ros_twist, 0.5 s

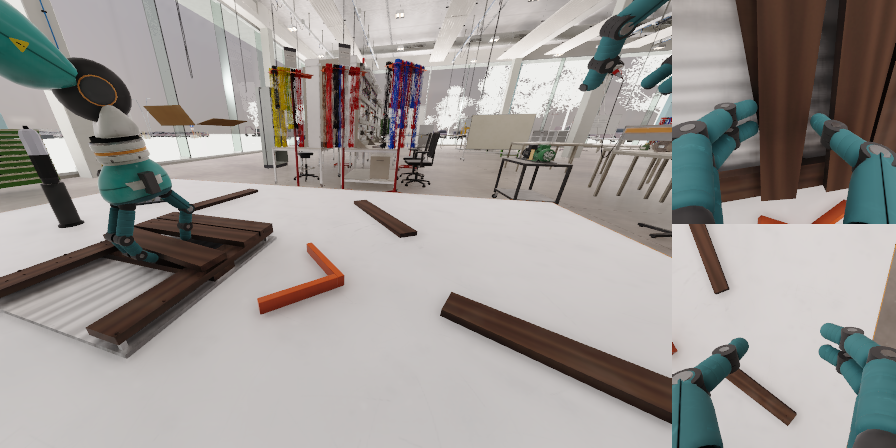R 519 -366 292, 42 0 -91, 0 -100 0, 69, tips 0 -44 145, 12 43 147, -12 42 146. L 555 306 44, 12 -3 -99, 91 -40 13, 51, tips 0 35 145, 12 -33 146, -12 -33 146. Base. Head 0 22. Camera 194 0 227, 93 0 -37, 0 -100 0

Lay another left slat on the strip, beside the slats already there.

right_twist: {linear: {x: 0.000, y: 0.000, z: 0.000}, angular: {x: 0.00, y: 0.00, z: 0.00}}
right_gripper: {position: 0.070}
right_thumb: {thumb_x: 0.000, thumb_y: 0.000, thumb_z: 0.000}
right_index: {index_x: 0.000, index_y: 0.000, index_z: 0.000}
right_middle: {middle_x: 0.000, middle_y: 0.000, middle_z: 0.000}
left_twist: {linear: {x: 0.012, y: -0.008, z: 0.010}, angular: {x: -0.11, y: -0.23, z: 0.07}}
left_gripper: {position: 0.052}
left_thumb: {thumb_x: 0.000, thumb_y: 0.000, thumb_z: 0.000}
left_index: {index_x: 0.000, index_y: 0.000, index_z: 0.000}
left_middle: {middle_x: 0.000, middle_y: 0.000, middle_z: 0.000}
cmd_vel: {linear: {x: 0.000, y: 0.000}, angular: {z: 0.000}}
head: {pan: 0.00, tilt: 0.00}
